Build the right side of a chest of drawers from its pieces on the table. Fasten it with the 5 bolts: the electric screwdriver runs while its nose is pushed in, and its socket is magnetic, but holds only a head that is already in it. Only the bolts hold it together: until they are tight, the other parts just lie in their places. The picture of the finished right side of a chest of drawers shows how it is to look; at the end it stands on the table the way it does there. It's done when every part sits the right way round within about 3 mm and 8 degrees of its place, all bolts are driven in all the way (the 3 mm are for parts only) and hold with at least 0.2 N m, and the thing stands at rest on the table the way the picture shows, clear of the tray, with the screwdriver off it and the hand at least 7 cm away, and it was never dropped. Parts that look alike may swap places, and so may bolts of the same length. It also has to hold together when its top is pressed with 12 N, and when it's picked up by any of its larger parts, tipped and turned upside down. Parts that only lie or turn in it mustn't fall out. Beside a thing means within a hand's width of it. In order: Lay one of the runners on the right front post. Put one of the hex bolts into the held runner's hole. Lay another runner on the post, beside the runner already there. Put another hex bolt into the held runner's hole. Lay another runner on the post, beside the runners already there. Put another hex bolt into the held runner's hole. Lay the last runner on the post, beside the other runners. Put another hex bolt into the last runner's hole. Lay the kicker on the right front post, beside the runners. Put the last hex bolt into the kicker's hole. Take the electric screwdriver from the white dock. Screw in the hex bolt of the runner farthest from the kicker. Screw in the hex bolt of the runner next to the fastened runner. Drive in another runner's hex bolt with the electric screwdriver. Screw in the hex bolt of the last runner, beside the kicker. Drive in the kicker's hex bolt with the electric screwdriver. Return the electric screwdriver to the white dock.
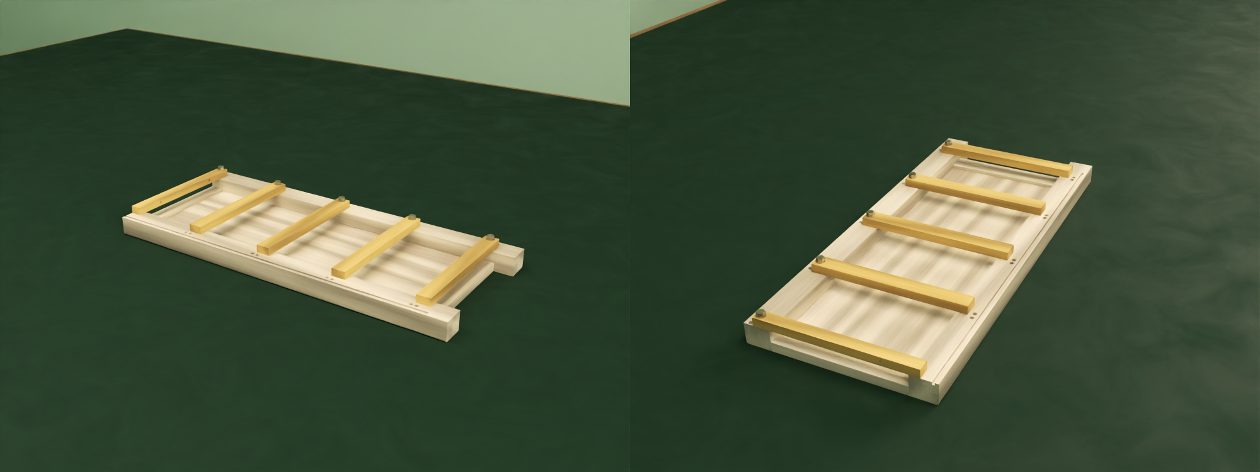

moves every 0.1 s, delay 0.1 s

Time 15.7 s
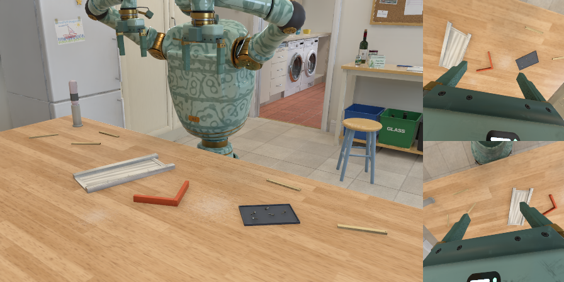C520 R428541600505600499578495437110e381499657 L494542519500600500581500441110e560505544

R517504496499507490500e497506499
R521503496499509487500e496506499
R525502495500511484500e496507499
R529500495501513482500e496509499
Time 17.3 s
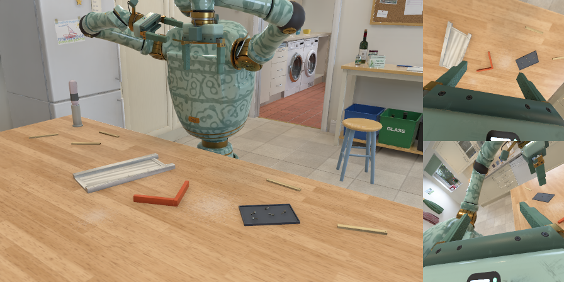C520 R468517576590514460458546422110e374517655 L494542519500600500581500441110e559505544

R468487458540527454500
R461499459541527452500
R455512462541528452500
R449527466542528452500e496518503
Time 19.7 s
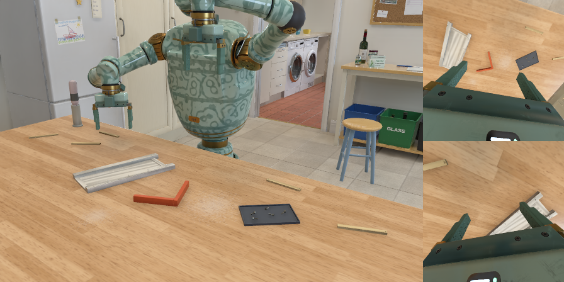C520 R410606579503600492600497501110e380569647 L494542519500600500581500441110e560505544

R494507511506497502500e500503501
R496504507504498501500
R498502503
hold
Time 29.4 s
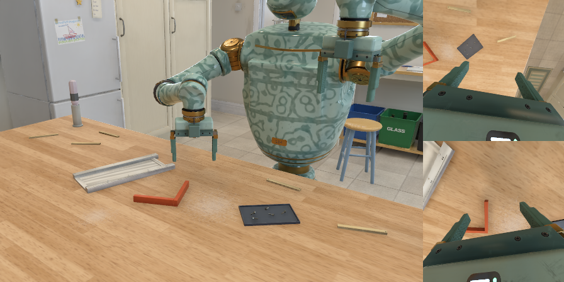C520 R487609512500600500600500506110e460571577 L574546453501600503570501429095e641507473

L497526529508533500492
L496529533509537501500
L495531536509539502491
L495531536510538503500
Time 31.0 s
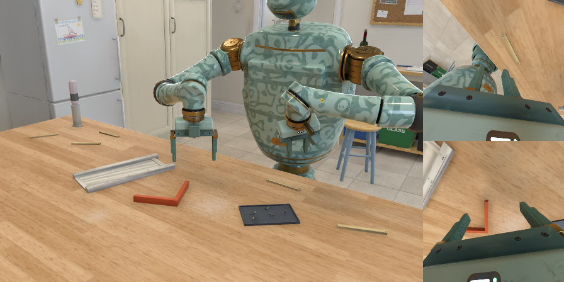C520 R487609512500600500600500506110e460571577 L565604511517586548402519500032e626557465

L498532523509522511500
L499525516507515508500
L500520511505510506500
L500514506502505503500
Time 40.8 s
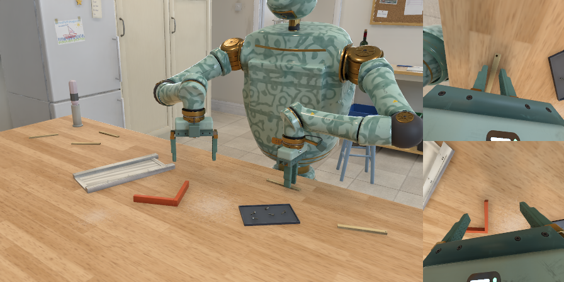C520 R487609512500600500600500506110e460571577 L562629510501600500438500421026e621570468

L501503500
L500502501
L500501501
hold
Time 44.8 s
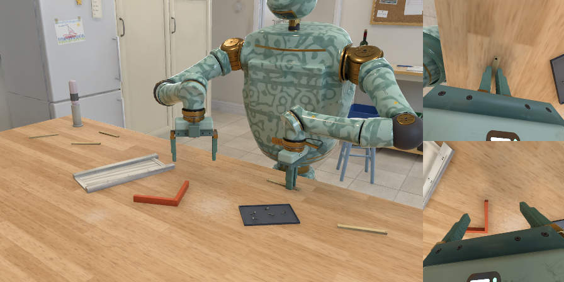C520 R487609512500600500600500506110e460571577 L563631509501600500438501421011e622571469

R504499499496503494500 L498485500500501501500
R504498499495504492495 L496481500501503503500
R505497498494505490500 L493478498503506505500e507493498
R507496497493506488494 L489478497505509508500
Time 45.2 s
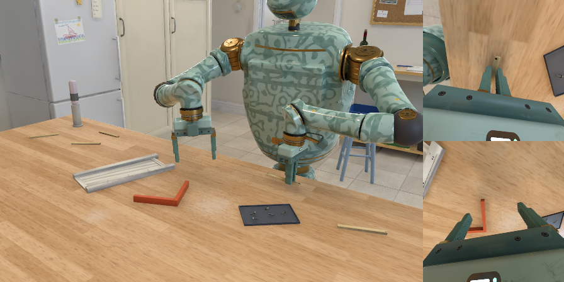C520 R489609511509599495600491502101e459573580 L562625509498600501437499423011e622568467

R508497496492507486500 L485482496506513512500
R508496496491508484494 L481485494507516515500
R509495496491508482500e505521518 L479488493508517517500
R509495496491508482493 L478490493507517519500
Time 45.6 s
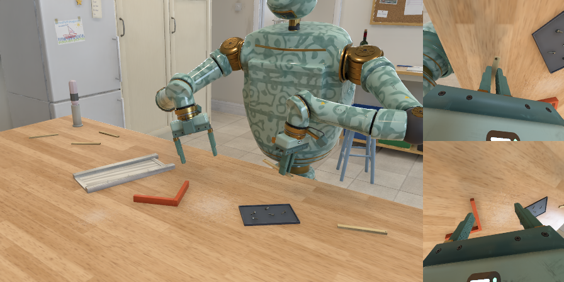C520 R492607510529594481595469493089e460580586 L555617507483598512423494436011e628567468

R509495496492508482500 L477490493505517520500
R509494497492508481494 L477489493504517521500
R509494497493507480500 L477488492504516522500
R508494496493506481493e514520513 L478488492503515523500
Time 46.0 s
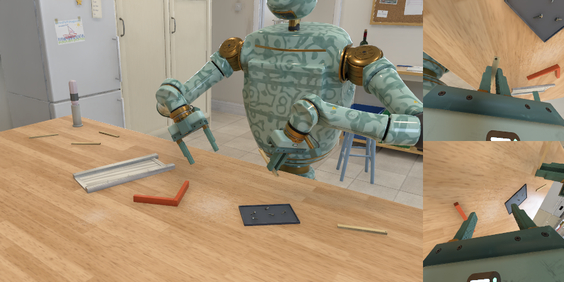C520 R496605508550579465581443488076e463588594 L545612504461588528413475457011e636571471

R508494496493506480500 L477488492502514523500
R508494497494506480494 L477489492501513524500
R508494497494505480500 L478489493500513524500
R508494498494504480494 L479489493499512525500
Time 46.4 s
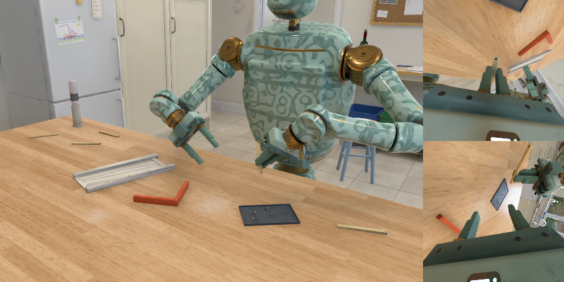C520 R499602506567557452559420488063e469596600 L534607500441569542419447475011e639577474

R507493498495504480500 L479489493499510525500
R507493497495504480494e521516504 L479489493498509525500
R507494497495503480500 L480490493498508526500
R507495497496502482496 L481491493497507526500
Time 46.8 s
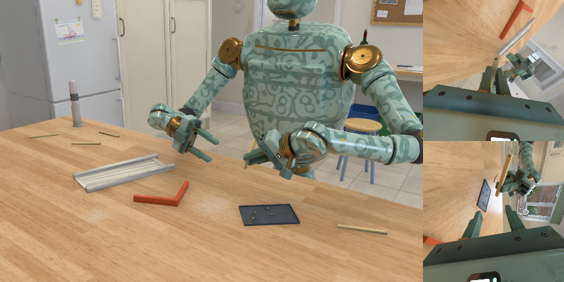C520 R503599505577529444530405492051e477603603 L525602497427545552442419488011e636586479

R508495497497501485500 L480491491496505527500
R508495496497501488500 L480491492497504526500
R508496496497501491500 L481493495497503522500
R508498496498500494497 L482494497497502518500
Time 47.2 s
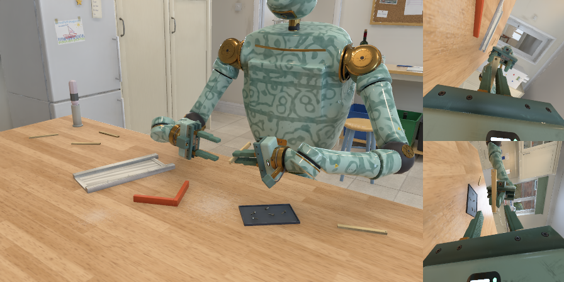C520 R506597503580507441507400497047e484608602 L516598493420516558478403495011e627597487

R507498496499500496500 L485495499498501513500
R505498497500500497500 L489497501499500508500
R504499498 L494498502499500504500
R503499498 L497499503
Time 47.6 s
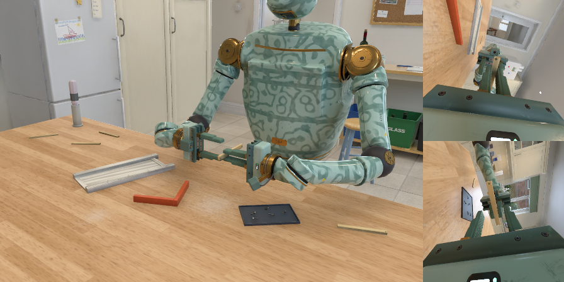C520 R509596501581500441499400499044e487609601 L509596492420500560498400498011e618601492

hold
hold
R501500501
hold
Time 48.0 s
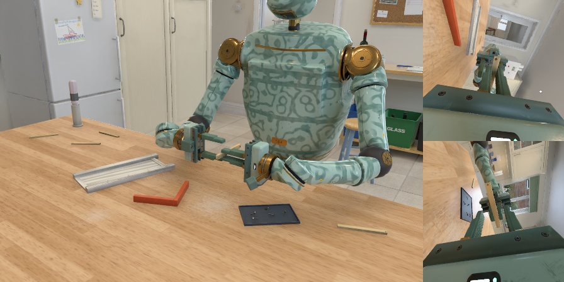C520 R509596501581500441499400499044e487609600 L508596492420500560500400499011e617602493

hold
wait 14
R500499500500500500497
R502499501500500500507
R504500501500500500492
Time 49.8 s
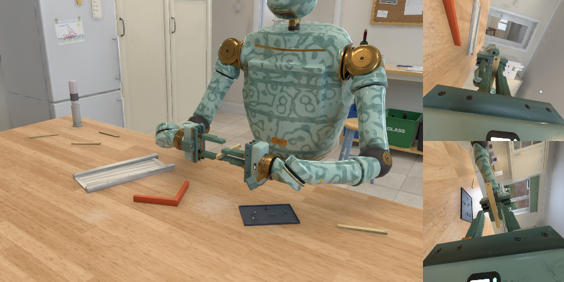C520 R509596501581500441499400499041e488609600 L508596492420500560499400499011e617602493

R508500501
R511499501500500500492
R511498501
R510499500499500500497
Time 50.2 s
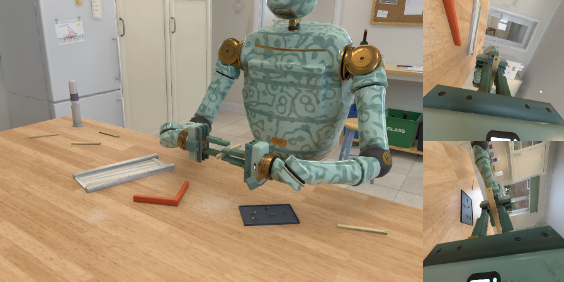C520 R513596501581500441499400499025e489610601 L508596492420500560499400499011e617602493

R508500499
R505500499
R502499499
hold
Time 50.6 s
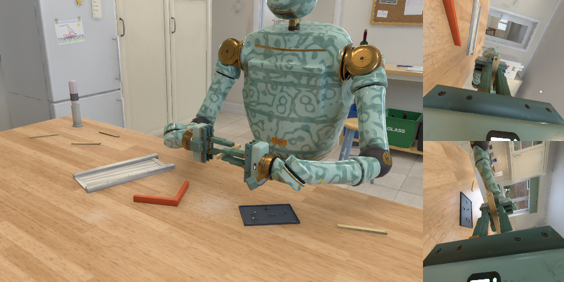C520 R516596500581500441499400499022e491611601 L508596492420500560499400499011e617602493

hold
R500500501500500500478
hold
hold
hold
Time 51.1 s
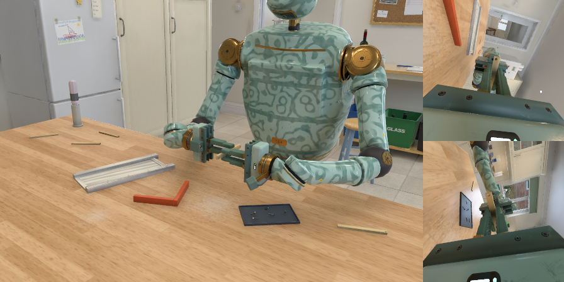C520 R516596500581500441499400500011e491611601 L508596492420500560499400499011e617602493

hold
hold
hold
L500499500
R501500500
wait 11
L500499501500500500515
R500500500501500501500 L500499501500500500513
L500499500
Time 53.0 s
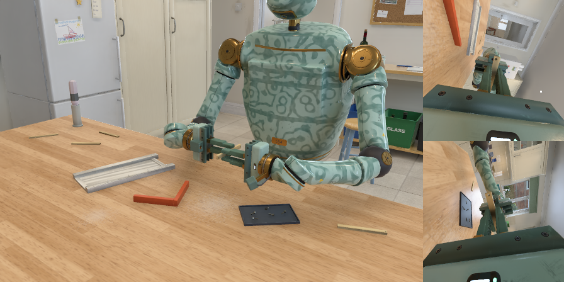C520 R516596500581500441499400500011e491611601 L508596492420500560499400499019e617601492

L502500498
R500499500 L506500496
L511500493
L516501490499500500500e508503503
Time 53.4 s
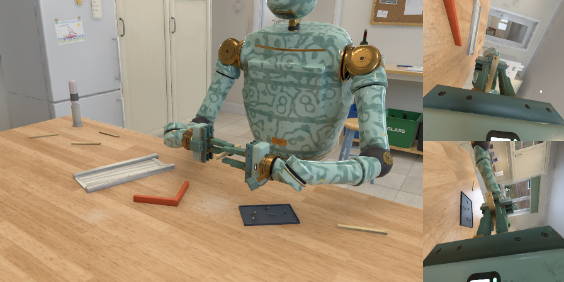C520 R516596500581501441500400499011e490611601 L509596491420500560499400499024e618601492

R500499501 L521502487496500498504
R499499501 L523503486492501496500
R498499502 L523505487486502494497
R497500502 L521507489481502491494
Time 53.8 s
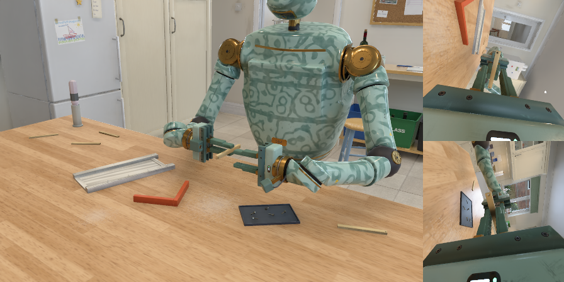C520 R516596500581501441500400499011e490611601 L518597486420507560496400506028e623600491

R497500502 L519509491477503489500
R497499503e502501501 L518510492475505488500
L519511492473507486500
R499500502 L520512491473508485496
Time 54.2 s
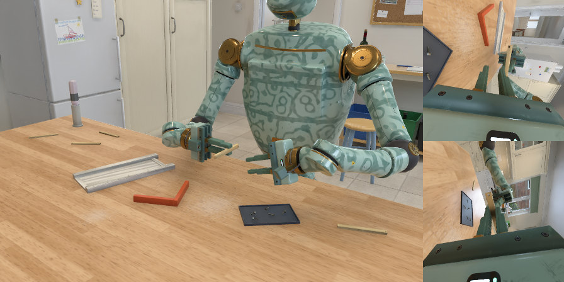C520 R514596501581501441500400499011e490611601 L526601481427538556482410539022e631592484

R499500501 L520512490474509485500
L521512491475510484500
L521512491475512483500
L521511490477512483497
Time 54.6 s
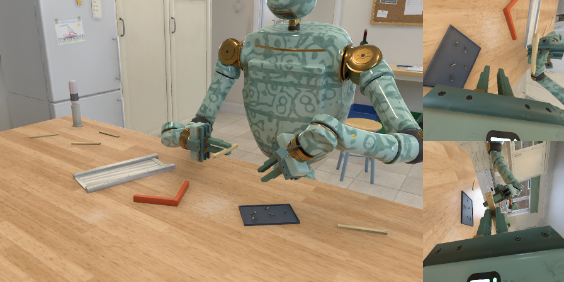C520 R514596501581501441500400499011e490611602 L535607477447574541472439574018e632583476

L521511490478513482507
L522511490479514481500
L521511491481513482500
L518512492484512484497
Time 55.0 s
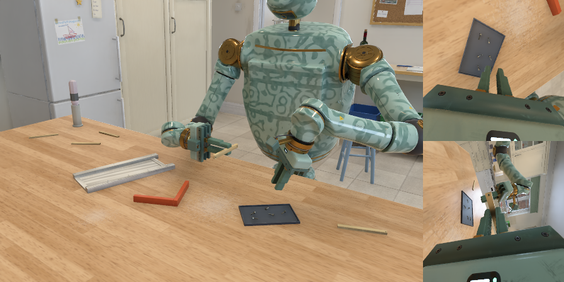C520 R514596501581501441500400499011e490611602 L545612473476595519478475594015e629575471

L514512494488510487500
L510510496492507490500
L506508498495504494500
L503506500498502497500
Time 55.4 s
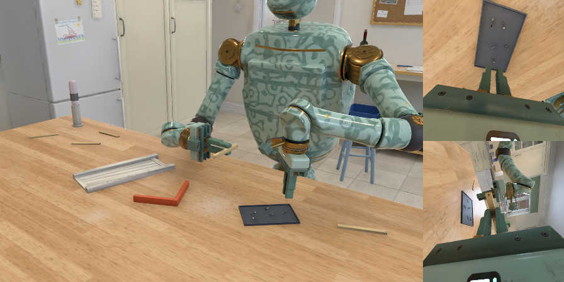C520 R514596501581501441500400499011e490611602 L551617470497600502490498599012e625572469

L501503501
hold
hold
hold
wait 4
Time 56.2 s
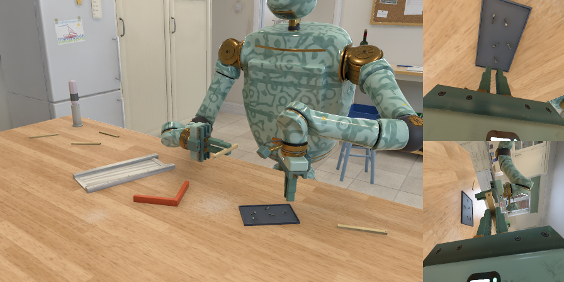C520 R514596501581501441500400499011e490611602 L552619469500600501492499600012e624573470

L501500500
hold
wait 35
L500500501500497500500
L500500502500493500500
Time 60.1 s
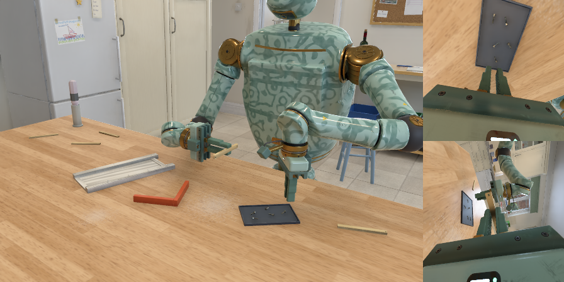C520 R514596501581501441500400499011e490611602 L552619469500600501491499600012e624573470

L500499503500488500500
L501500505500483500500
L502501507500477500500
L503503507500473500500
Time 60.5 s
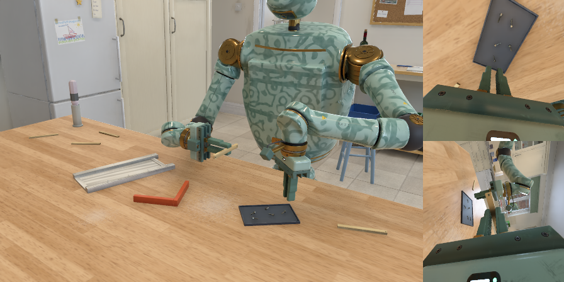C520 R514596501581501441500400499011e490611602 L552620471500600501469499595012e625572469

L502505507500474500500
L501507506500479500500
L501508504500485500500
L501507502500490500500
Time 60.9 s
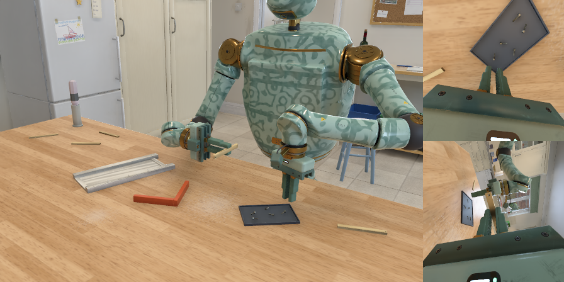C520 R514596501581501441500400499011e490611602 L553622473500600500438500578012e625571469

L501506502500495500500
L500505501
hold
hold
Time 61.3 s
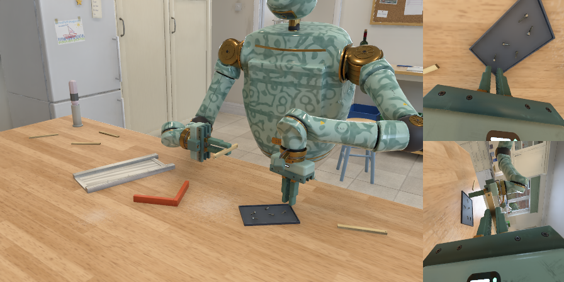C520 R514596501581501441500400499011e490611602 L553625474500600500433500574012e626573470

hold
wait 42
L500500500501500498500
L500501499503500497500
L498503498505500494500
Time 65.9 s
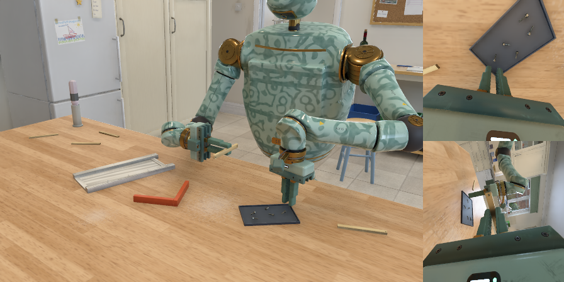C520 R514596501581501441500400499011e490611602 L553625474502600502433500574012e625573470

L497504497507500491500
L496504496508501491500
L497504497508501492500
L498504498505500494500
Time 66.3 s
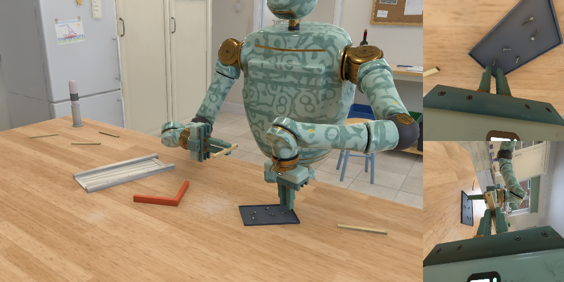C520 R514596501581501441500400499011e490611602 L552627472514598513433500575012e618571469

L500505499502500497500
L500504500
L500503500
L500502500
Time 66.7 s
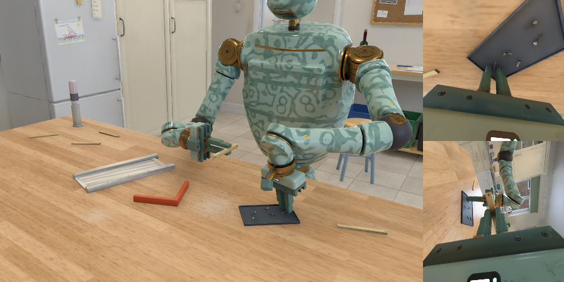C520 R514596501581501441500400499011e490611602 L551629472518597516433500575012e614571469

L500502501500500500500
hold
L501501500
L501501500500500500488
hold
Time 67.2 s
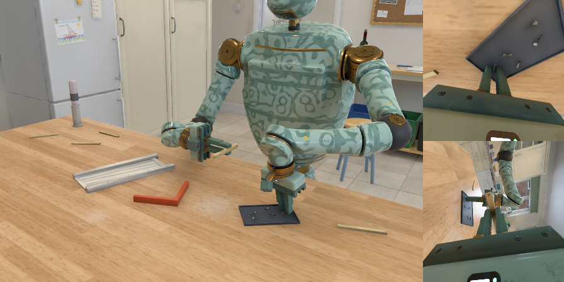C520 R514596501581501441500400499011e490611602 L551630472518597516433500575012e613572470

hold
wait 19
R500500500501500500500 L501499500
R499501499503500500500 L501496500
R498502498506500501500 L500490500500499500500
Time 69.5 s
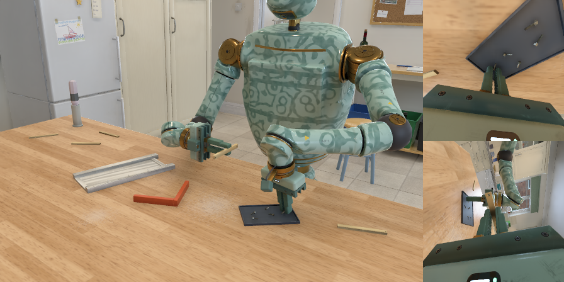C520 R514596501581501441500400497011e490611602 L551630472518597516433500575006e614572470

R497503497509500503500 L499485500500498501500
R496504496512500504500 L496481502501494503500
R495505495514500504500 L492478505502489504500
R495507495517501505500 L486479508503482507500
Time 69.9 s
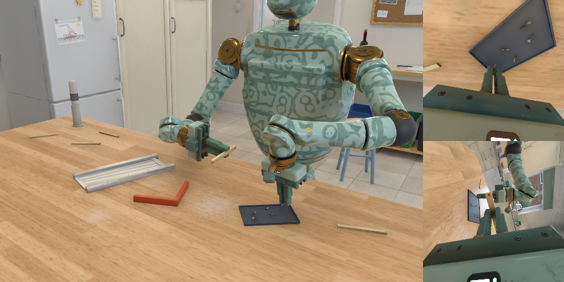C520 R512598499580514442504402482011e485608600 L550623472514597518428498570006e615569468

R494508494519501506500 L481482510504476509500
R494508494519502506500 L479483511506471511500e510504501
R493509494519503506500 L477484512508469512500
R493509494520504507500 L476484512510468512500
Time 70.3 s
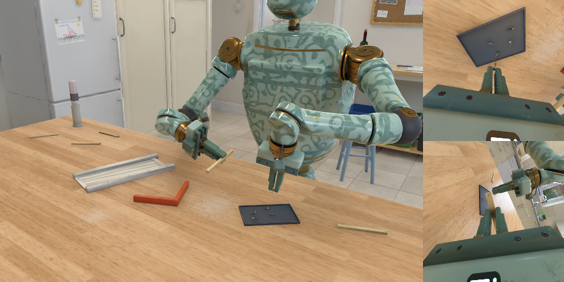C520 R509602497577536447511412455011e476601596 L541615476492596526409482536006e618567467

R492508495520504507500 L475484512513468511500
R492508495519505507500 L475485512515468511500
R492509494519506508500 L475486511517469510500
R493508494519506508500e493482479 L475485511520471510500
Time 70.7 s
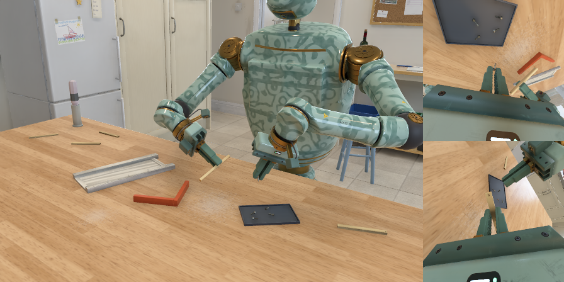C520 R506606494568559457515431429011e468592589 L530608482462586533408465484006e622571469

R492508495518507508500 L475485511521472510500
R492508495518507509500 L476486511523473510500
R492507495517508509500 L477486511525475510500
R493506496515508509500 L477486511526476509500
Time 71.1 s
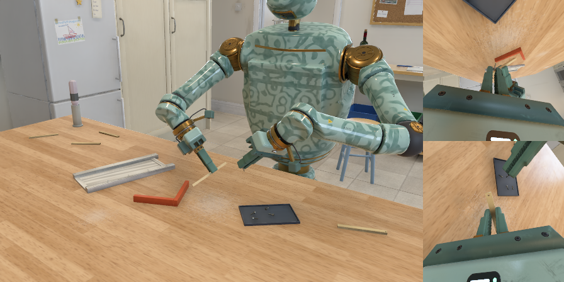C520 R502610491556577470514456411011e466584580 L520602486436567537430468437006e625577472

R494504497513507508500 L477488510527479509500
R495501498511506507500 L479492510525482508500
R497500498509505506500 L482496509521486507500
R499498499507504505500 L485500507515490505500
